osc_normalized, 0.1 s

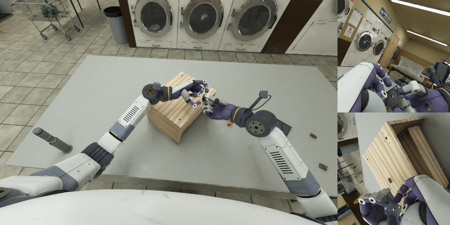R 509 -96 300, 41 88 22, 46 0 -89, 13, tips 17 27 107, 18 67 107, 6 44 67, -10 42 59, -21 41 54. L 504 -109 295, -43 -87 -23, -78 49 -39, 26, tips 16 -18 107, 16 -76 108, 6 -43 74, -10 -40 66, -21 -39 60. Base. Camera 123 6 712, 58 5 -81, 8 -100 0

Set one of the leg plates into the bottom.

[0.000, 0.000, 0.000, 0.000, 0.000, 0.000, 1.00, 0.000, 0.000, 0.000, 0.000, 0.000, 0.000, 0.000, 0.000, 0.000, 0.000, 0.000, 0.000, 0.000, 0.000, 0.000, -0.002, -0.003, 0.000, 0.000, 0.000, 0.000, 0.47, 0.000, -0.007, 0.000, -0.004, 0.009, 0.001, 0.000, 0.000, 0.000, 0.000, 0.000, 0.000, 0.000, 0.000, 0.000, 0.000, 0.000, 0.000]
